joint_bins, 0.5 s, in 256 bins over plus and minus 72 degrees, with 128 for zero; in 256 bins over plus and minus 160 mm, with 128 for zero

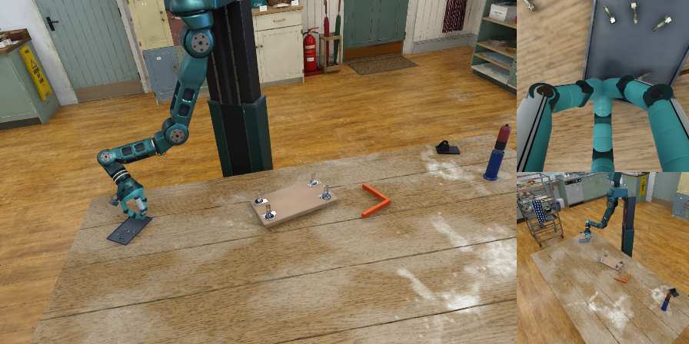R joints 44 20 68 49 -108 73, 414 -177 27, 6 19 -98, -32 -92 -20, 0, tips 0 -8 149, 6 4 149, -6 4 149. Torso joints 715. Base. Camera 1107 736 870, -72 -40 -56, -41 90 -11

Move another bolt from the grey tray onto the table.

128 128 125 127 130 126 0 128 126 129 130 129 130 126 130 130 128 128 128 128
